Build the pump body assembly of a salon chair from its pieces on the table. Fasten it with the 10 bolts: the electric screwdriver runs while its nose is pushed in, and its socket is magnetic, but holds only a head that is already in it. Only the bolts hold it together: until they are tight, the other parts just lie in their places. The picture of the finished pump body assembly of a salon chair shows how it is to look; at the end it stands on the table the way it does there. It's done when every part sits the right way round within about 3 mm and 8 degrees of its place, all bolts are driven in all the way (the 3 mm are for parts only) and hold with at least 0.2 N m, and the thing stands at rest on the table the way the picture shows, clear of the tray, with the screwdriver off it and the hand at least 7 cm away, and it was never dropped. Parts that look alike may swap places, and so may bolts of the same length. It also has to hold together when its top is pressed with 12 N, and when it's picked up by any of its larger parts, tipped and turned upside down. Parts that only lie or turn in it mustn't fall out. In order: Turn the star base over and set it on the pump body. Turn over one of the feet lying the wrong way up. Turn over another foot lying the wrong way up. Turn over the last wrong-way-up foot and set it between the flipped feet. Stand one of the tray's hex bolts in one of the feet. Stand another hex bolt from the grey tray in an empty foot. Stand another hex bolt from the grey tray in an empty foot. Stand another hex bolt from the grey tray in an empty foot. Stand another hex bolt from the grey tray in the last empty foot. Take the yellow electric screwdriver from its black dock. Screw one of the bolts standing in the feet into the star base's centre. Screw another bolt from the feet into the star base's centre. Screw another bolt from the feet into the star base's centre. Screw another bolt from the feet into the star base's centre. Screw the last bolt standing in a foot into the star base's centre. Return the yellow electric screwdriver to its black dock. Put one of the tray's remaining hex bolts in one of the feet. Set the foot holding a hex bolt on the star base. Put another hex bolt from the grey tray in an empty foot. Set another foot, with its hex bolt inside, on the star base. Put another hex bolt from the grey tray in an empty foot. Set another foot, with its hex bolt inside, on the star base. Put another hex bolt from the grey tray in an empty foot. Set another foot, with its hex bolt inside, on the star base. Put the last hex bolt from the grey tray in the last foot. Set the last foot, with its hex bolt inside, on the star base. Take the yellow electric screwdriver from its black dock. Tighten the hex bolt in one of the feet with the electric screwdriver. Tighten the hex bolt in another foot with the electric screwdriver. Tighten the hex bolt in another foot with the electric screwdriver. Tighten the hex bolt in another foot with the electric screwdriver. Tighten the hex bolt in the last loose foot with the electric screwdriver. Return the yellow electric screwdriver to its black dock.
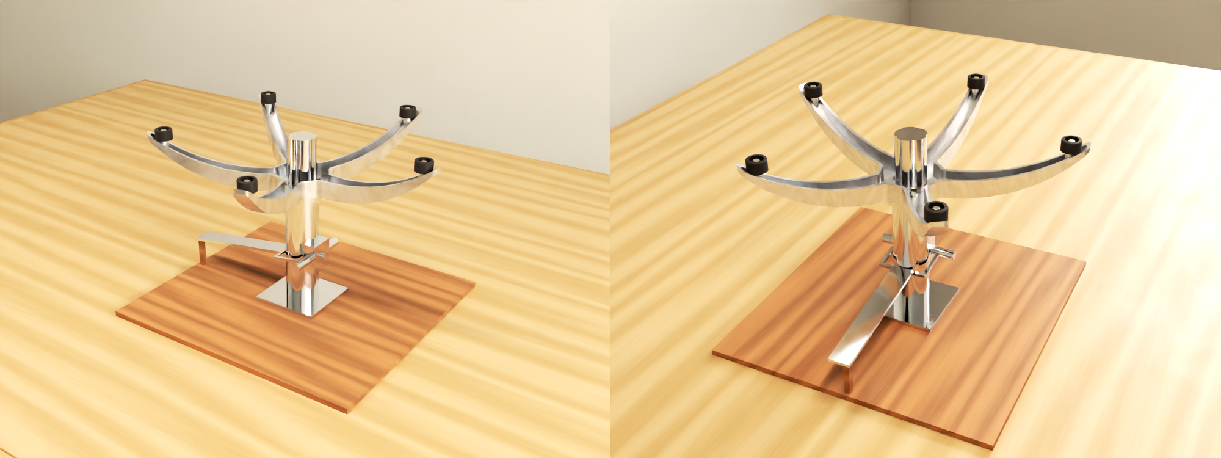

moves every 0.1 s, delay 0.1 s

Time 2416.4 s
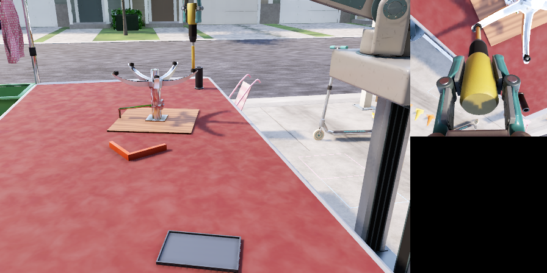C522 R490520582499600498413500549034e512471573

hold
R501503501
hold
hold
hold
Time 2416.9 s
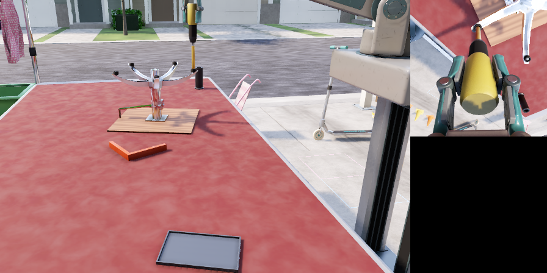C522 R490520582499600498413500549034e512472574

hold
R500503501
hold
hold
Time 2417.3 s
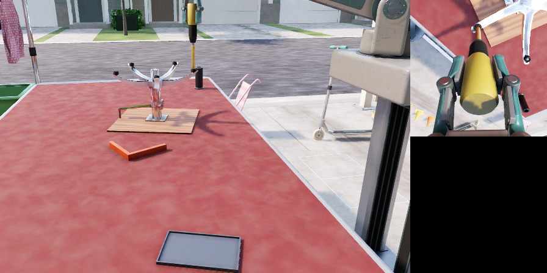C522 R490520582499600497413500549034e512472574

R501503501
hold
R501503501
hold
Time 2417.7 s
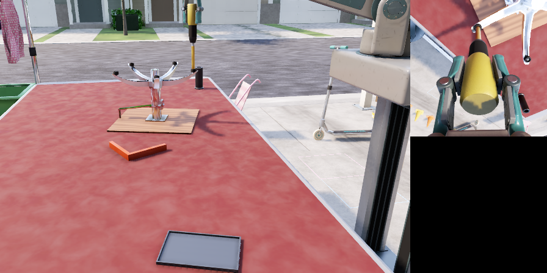C522 R490520582499600497413500549034e512472574

hold
hold
R501503501
hold
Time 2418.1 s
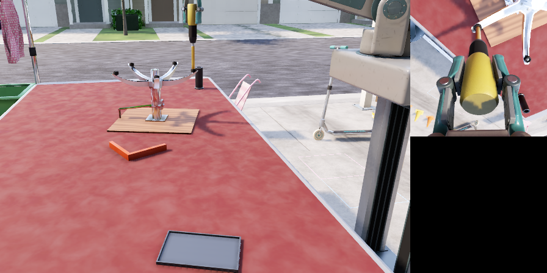C522 R490520582499600497413500549034e512472574

hold
R500503501
hold
hold
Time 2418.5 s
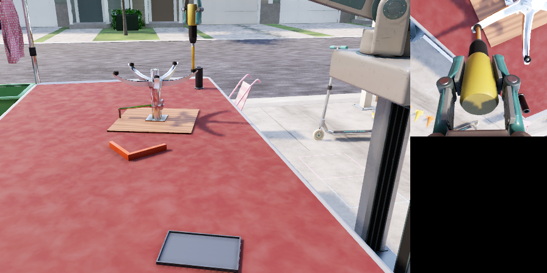C522 R490520582499600497413500549034e512472574

R501503500
hold
R501503501
hold
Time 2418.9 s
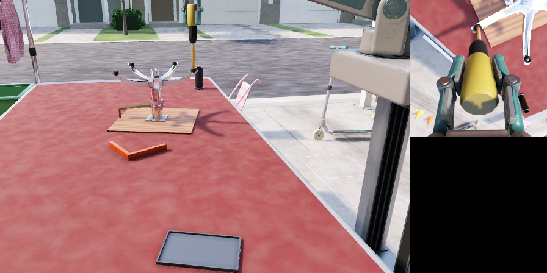C522 R490521582499600498413500549034e512472574

hold
R500503501
hold
hold
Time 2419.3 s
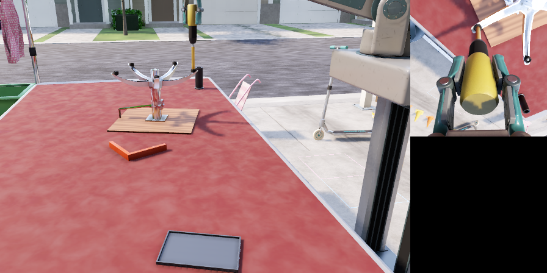C522 R490521582499600497413500549034e512472574

R501503501
R501503501
hold
hold
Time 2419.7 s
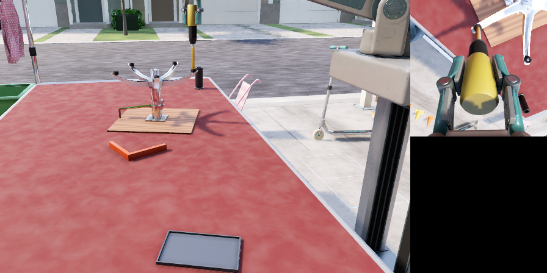C522 R490521582499600497413500549034e512472574

R501503501
hold
hold
hold
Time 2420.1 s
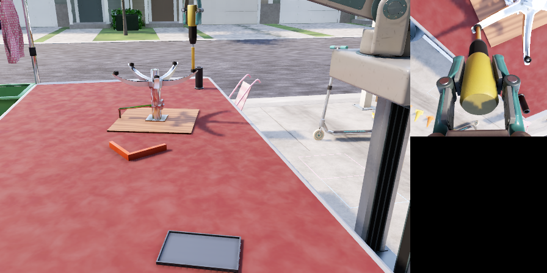C522 R490521582499600497413500549034e513473574

R500503501
hold
R500503500
hold
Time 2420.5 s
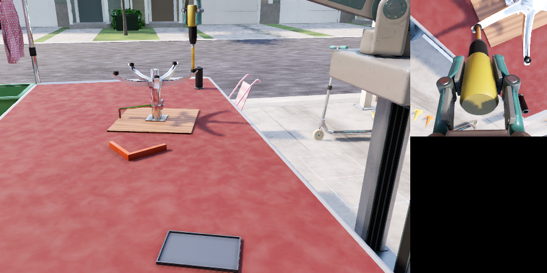C522 R490521582499600498412500548034e512473574

hold
R501503501
hold
hold
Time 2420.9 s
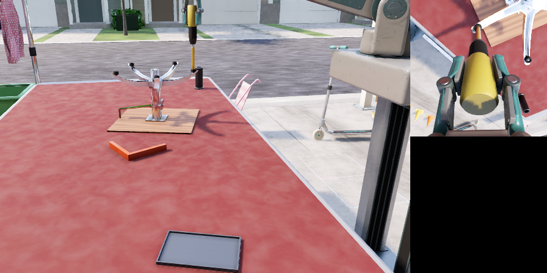C522 R490521582499600498413500549034e512473573

hold
hold
hold
hold
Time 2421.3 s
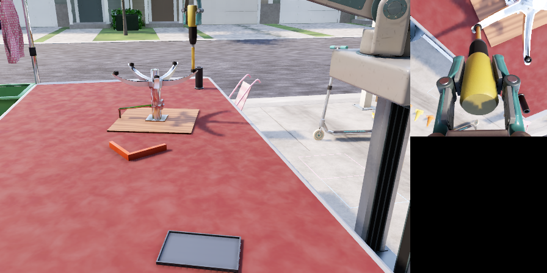C522 R490521582499600498413500549034e512473573

hold
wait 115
R500501500
R500499500
R500497501
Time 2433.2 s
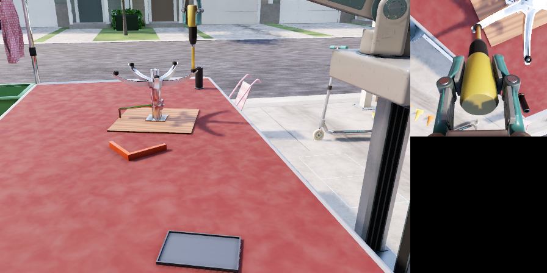C522 R490521582499600498413500549034e512473573

R501495501
R501491501
R501485501
R501479504
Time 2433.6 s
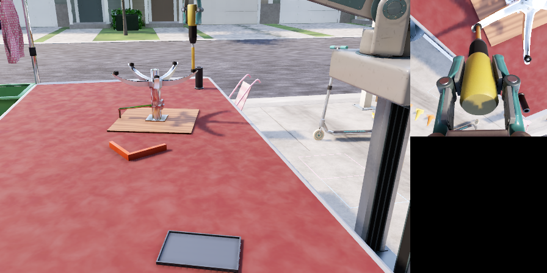C522 R490520582499600498413500549034e512471573

R501478509
R500483523500501500500
R500490538500502500500
R500498552500504500500
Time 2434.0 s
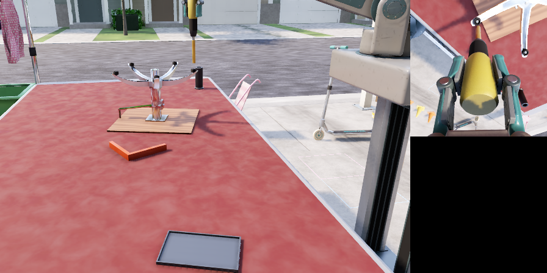C522 R490514585500600499413501549034e512466575

R499504561500505499500
R500507564501506499500
R502508566501507500500
R502509567501508500500
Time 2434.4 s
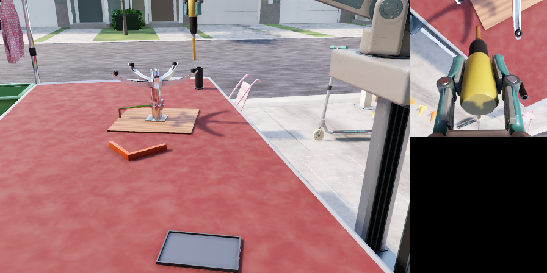C522 R490515602501600499415501553034e510467591

R503509567501508500500
R503510567501508500500
R504511567501509500500
R504510567501510500500
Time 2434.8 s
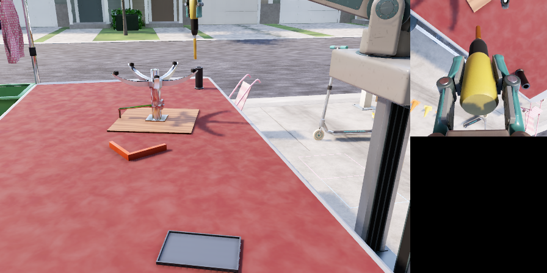C522 R490518624501600499420501560034e509469610

R503510567501510500500
R502509567501510500500
R503509566501510500500
R503509565501510500500
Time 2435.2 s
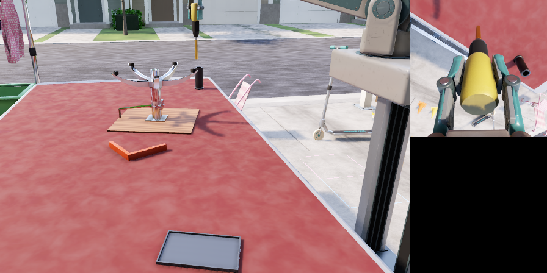C522 R491521645500600500427500568034e509472629

R503511566501510500500
R503512568500509500500
R504512568500509500500
R504511567501509500500
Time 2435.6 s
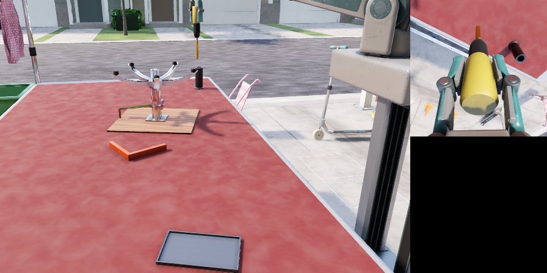C522 R491525666501600500435500576034e508474648

R502510567501509500500
R502510567501508500500
R502510566501507500500
R503511562501506500500
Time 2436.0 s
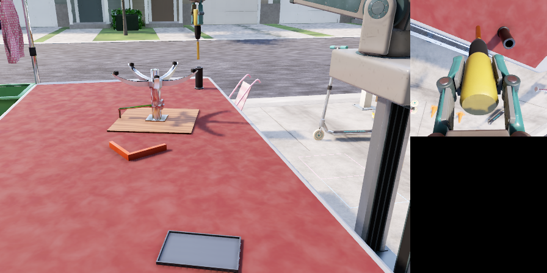C522 R491529688501600500443500582034e507477668

R503512558501505500500
R502514552500504500500
R502514545500503500500
R502515533
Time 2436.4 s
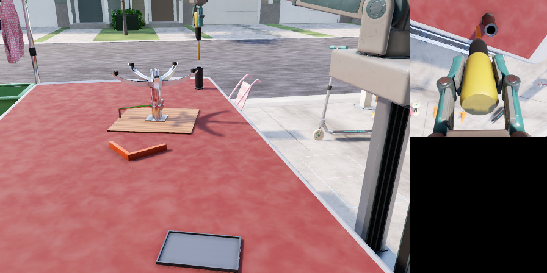C522 R492533709501600501448500585034e507482690

R500516521
R500513510501501500500
hold
hold
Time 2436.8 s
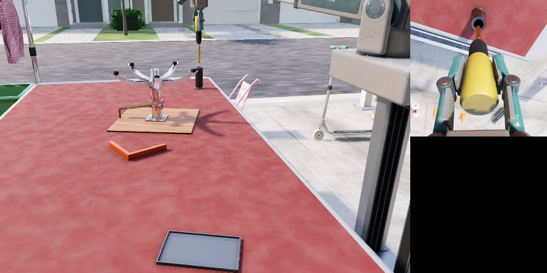C522 R492538716501600501449500586034e506486695

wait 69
R500499499
R499502498
R499506497
R498514497
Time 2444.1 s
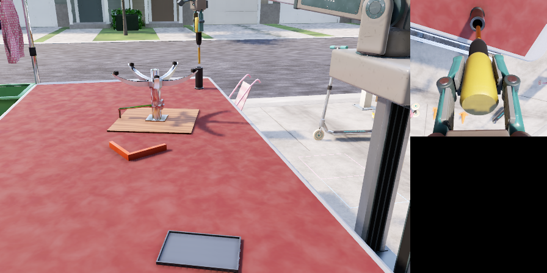C522 R492539716501600501450499586034e506487694

R499523498
R499531499
R500536499
R500537499
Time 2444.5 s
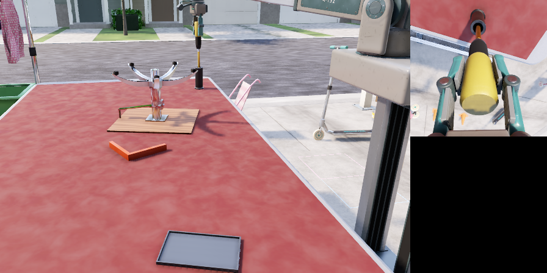C522 R492547715501600501450499586034e506495694

R500536500
R500534500
R500532500
R500528500
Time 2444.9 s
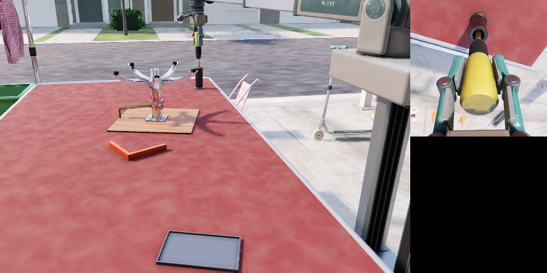C522 R491557715501600501450499586034e506503694

R500524499
R500518499
R501514499
R501510499
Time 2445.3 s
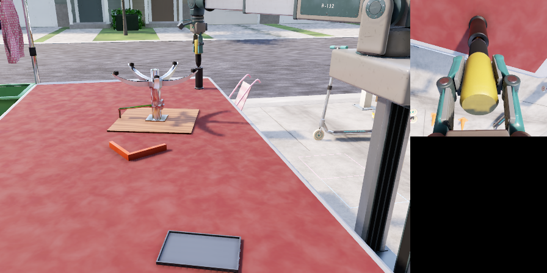C522 R491566715501600501450499586034e506510694

R501506500
R500507500
R500507501499500499500
hold
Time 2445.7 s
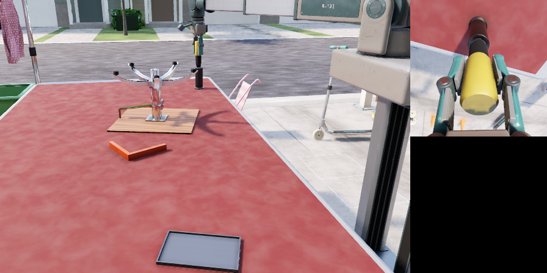C522 R492567715500600502450499586034e506512694

hold
hold
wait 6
R500503500
R500496500
